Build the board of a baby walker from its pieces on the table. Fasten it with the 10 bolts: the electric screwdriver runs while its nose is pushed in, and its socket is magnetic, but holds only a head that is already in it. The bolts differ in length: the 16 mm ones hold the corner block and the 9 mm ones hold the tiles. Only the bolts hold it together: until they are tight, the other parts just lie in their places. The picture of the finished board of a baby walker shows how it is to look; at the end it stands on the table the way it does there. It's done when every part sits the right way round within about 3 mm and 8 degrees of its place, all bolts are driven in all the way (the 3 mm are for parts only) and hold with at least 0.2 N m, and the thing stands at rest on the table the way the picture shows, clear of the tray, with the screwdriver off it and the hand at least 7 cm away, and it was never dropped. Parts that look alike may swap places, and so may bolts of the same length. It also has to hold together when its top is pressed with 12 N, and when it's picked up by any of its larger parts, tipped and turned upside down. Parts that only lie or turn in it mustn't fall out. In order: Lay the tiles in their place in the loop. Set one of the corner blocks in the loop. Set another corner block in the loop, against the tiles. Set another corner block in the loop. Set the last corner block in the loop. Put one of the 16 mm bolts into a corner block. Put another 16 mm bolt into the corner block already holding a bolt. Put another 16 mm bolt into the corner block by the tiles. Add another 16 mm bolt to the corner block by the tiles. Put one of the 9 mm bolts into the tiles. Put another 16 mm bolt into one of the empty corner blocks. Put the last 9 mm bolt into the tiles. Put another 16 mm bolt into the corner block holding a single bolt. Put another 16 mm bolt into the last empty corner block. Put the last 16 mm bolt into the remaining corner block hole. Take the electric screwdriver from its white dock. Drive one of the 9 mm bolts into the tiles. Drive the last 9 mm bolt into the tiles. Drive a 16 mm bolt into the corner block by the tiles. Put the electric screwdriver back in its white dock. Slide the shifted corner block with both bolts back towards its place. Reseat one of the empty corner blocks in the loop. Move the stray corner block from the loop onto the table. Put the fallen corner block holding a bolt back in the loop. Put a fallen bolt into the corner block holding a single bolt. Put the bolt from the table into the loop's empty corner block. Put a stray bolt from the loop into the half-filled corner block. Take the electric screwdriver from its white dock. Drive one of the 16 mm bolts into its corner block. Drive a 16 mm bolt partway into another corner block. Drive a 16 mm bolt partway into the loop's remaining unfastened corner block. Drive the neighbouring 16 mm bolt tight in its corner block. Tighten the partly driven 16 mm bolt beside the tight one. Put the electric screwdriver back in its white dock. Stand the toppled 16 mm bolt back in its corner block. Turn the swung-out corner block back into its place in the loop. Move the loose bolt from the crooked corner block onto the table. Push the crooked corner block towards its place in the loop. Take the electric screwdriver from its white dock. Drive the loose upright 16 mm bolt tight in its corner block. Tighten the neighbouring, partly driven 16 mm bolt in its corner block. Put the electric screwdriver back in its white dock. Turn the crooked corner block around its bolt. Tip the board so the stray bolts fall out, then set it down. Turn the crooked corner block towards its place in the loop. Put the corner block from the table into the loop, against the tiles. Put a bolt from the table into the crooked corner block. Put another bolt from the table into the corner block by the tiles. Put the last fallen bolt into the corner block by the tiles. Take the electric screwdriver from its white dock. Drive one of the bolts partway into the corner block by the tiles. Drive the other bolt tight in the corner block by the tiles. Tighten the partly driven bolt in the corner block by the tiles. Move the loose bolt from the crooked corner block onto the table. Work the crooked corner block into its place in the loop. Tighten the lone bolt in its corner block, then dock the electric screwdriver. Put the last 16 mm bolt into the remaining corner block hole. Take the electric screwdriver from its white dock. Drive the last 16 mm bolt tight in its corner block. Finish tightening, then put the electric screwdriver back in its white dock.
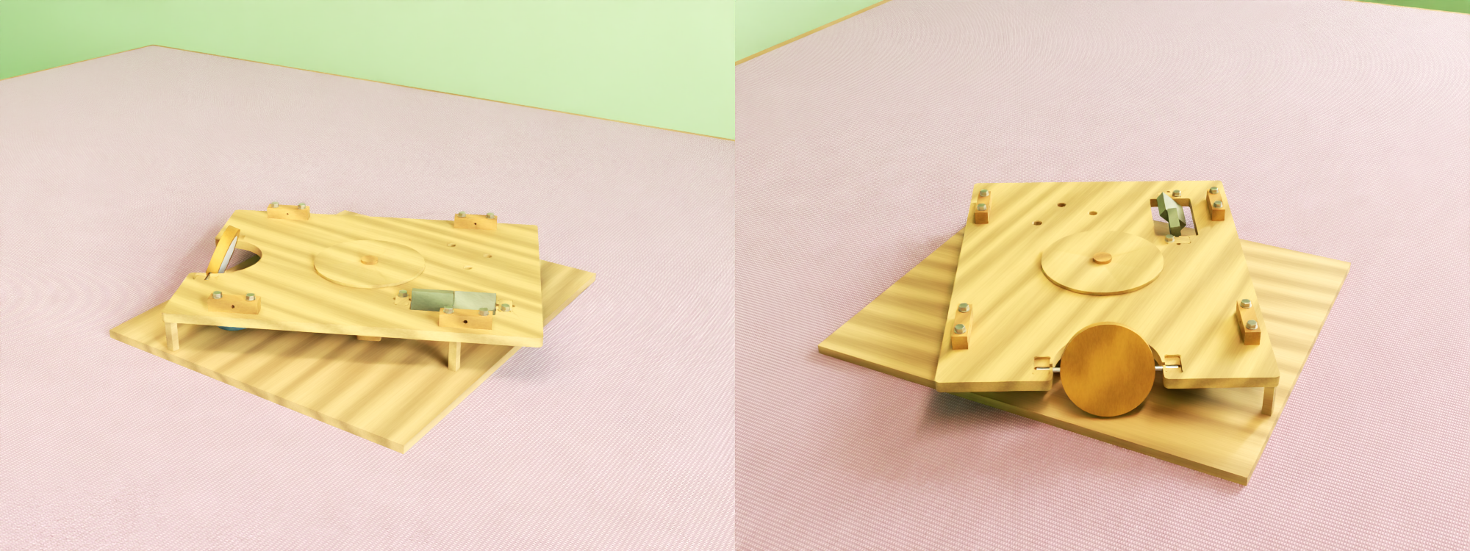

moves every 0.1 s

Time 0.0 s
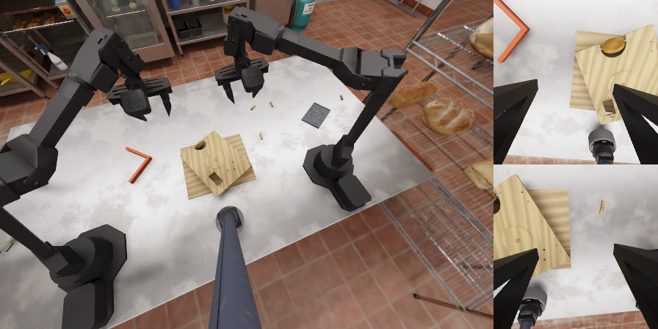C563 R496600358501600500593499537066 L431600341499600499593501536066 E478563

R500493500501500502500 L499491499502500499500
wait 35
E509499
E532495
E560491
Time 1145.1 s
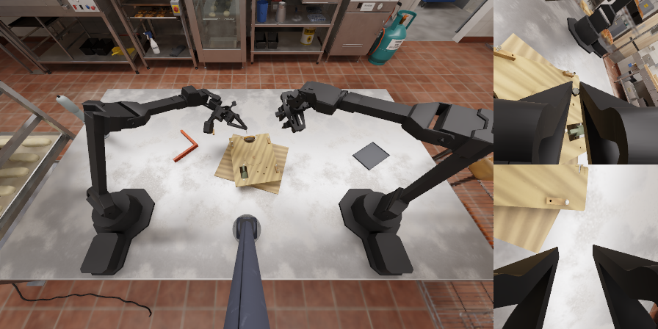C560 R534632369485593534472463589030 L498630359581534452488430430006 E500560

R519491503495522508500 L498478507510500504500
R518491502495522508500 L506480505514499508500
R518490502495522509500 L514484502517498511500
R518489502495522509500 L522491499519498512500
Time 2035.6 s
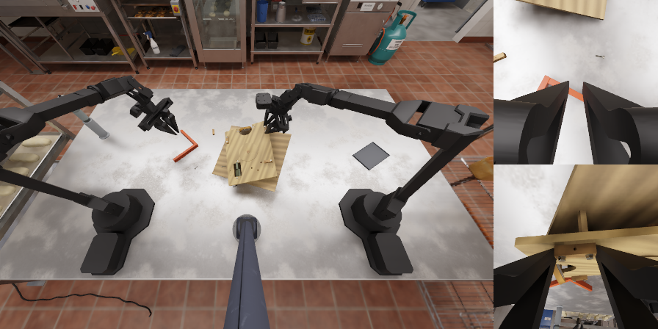C560 R514632362454588509512516402033 L429632355542590488469501405012 E500560

R485468497505501495500
R486471498505501494500
R485470496505501495500
R484470495505501495500
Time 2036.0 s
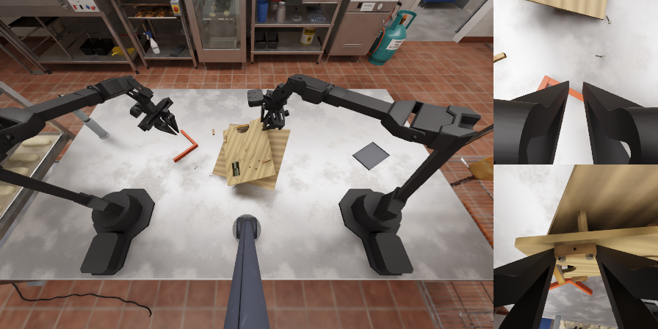C560 R511626361462592512513519403033 L429632355542590488469501405012 E500560

R485471495505501496500
R487474496504501497500
R490479498
hold
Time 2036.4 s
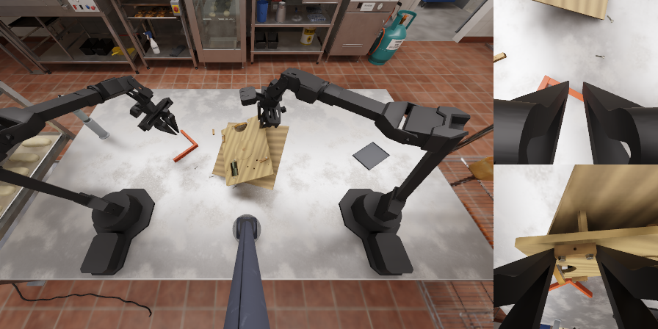C560 R508622359467593515514521403033 L429632355542590488469501405012 E500560

hold
hold
hold
hold
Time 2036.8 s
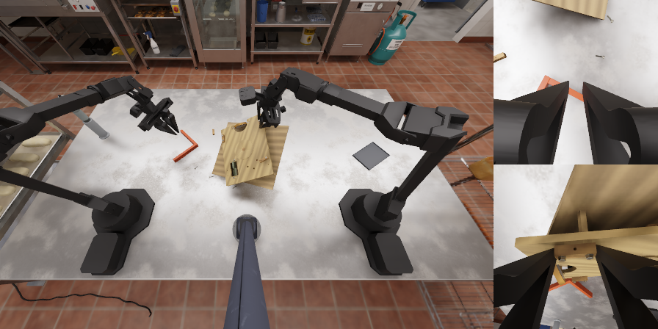C560 R508622359467593515514521403033 L429632355542590488469501405012 E500560

hold
hold
hold
hold
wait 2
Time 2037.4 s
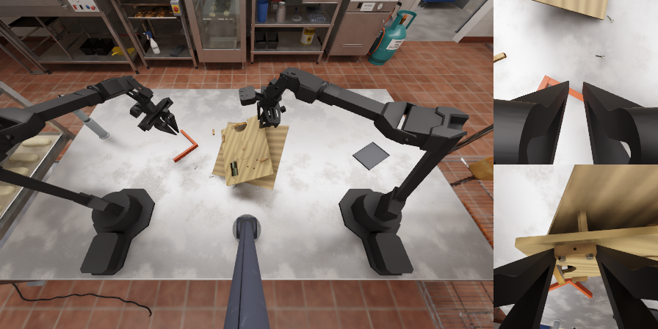C560 R508622359468593515514521403033 L429632355542590488469501405012 E500560

hold
hold
hold
hold
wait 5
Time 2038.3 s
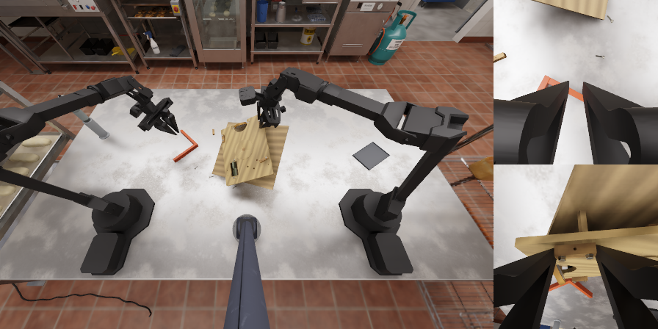C560 R508622359468593515514521403033 L429632355542590488469501405012 E500560

hold
hold
hold
hold
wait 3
